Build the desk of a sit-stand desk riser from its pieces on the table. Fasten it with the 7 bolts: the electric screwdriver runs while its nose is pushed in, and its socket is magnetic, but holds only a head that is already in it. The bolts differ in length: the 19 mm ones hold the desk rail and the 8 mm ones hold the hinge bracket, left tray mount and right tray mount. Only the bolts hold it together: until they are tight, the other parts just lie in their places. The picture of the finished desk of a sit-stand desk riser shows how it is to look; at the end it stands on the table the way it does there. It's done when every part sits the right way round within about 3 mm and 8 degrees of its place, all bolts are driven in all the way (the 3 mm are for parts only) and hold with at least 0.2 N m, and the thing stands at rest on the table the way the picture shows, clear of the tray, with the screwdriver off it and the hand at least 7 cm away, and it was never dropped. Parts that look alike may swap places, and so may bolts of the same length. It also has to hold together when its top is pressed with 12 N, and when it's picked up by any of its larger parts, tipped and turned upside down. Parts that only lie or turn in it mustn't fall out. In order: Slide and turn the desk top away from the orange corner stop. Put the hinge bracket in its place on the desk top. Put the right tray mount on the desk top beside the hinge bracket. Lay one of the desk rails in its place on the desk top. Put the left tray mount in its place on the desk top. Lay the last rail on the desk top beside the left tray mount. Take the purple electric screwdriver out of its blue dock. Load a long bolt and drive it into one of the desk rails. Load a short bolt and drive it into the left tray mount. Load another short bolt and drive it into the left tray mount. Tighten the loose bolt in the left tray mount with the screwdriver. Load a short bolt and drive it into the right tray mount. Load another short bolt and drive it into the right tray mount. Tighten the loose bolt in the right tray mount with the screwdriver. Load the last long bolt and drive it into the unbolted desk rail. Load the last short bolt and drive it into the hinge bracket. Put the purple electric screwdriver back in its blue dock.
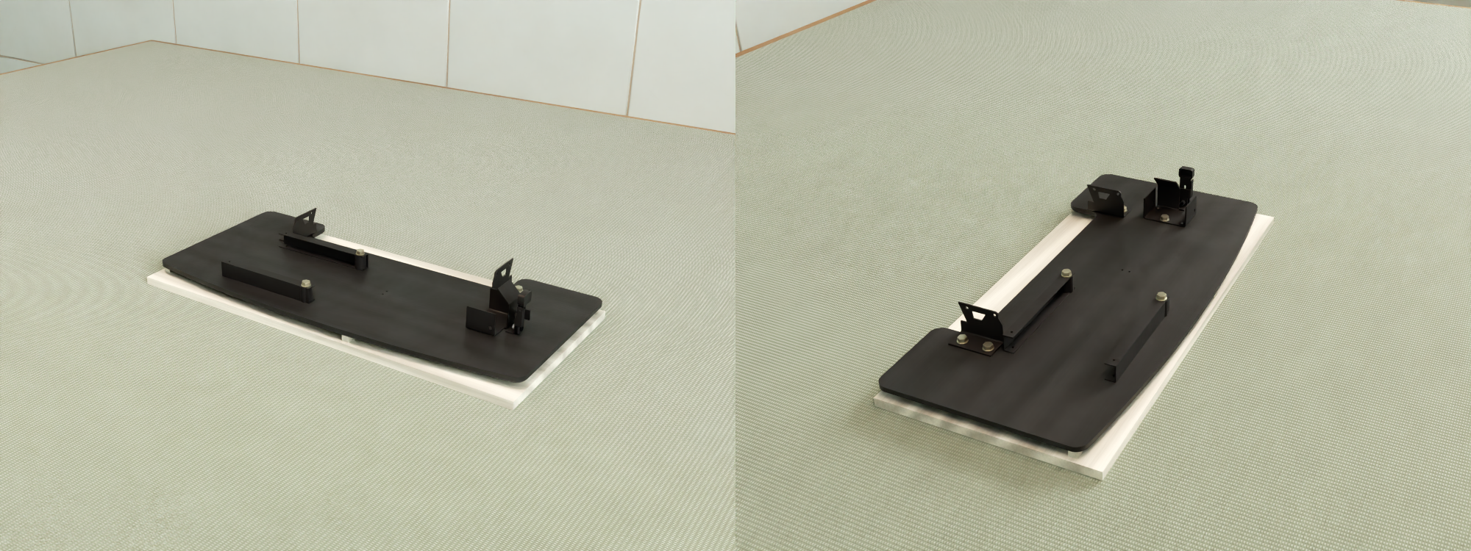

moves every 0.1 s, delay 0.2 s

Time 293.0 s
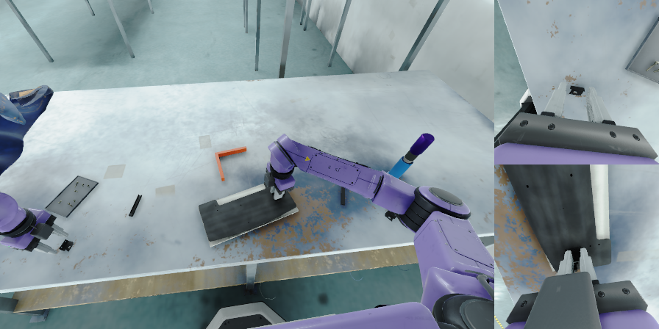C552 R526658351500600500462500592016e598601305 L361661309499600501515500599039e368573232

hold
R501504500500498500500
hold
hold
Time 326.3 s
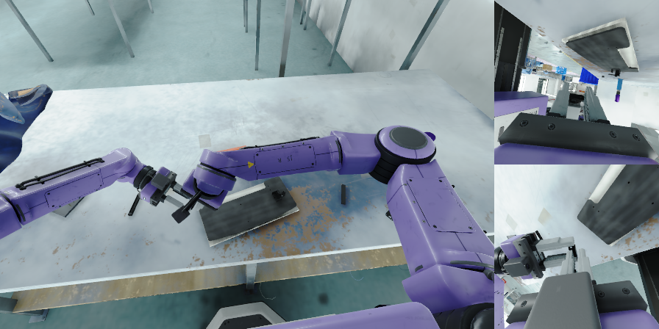C552 R468630325462591516585542467010e572574321 L464636327584542466537499593029e384579277

hold
hold
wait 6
R500500500500500500490
hold
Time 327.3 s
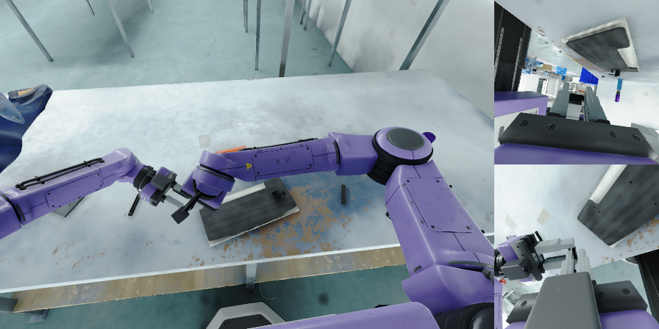C552 R467631325462591516585542467010e571575321 L464636327584542466537499593029e384579277

hold
hold
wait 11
L500500500500500500515
L500500500500500500510
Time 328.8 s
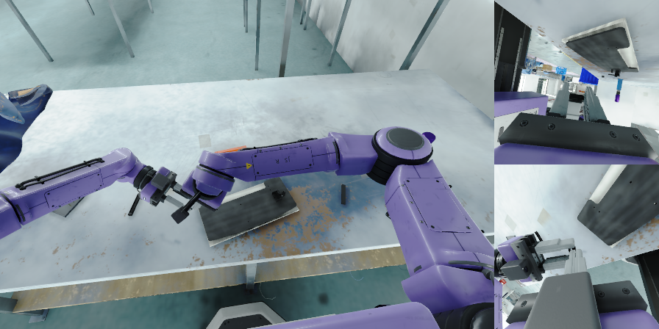C552 R467631325462591516585542467000e571575321 L464636327584542467537499593029e384579277

hold
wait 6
L495497502
L489494504
L480490508
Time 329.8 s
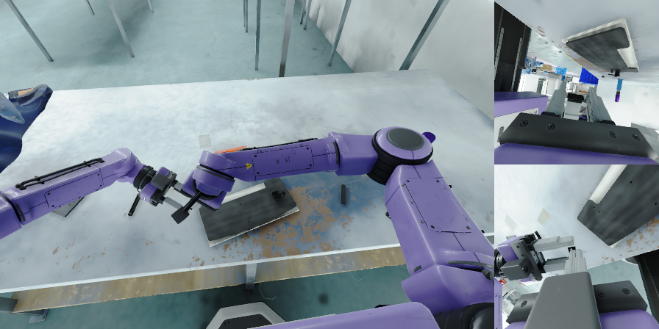C552 R467631325462591516585542467000e571575321 L464636327584542467537499593039e384579277

L473487511
L471486512
L475487510
L483491506
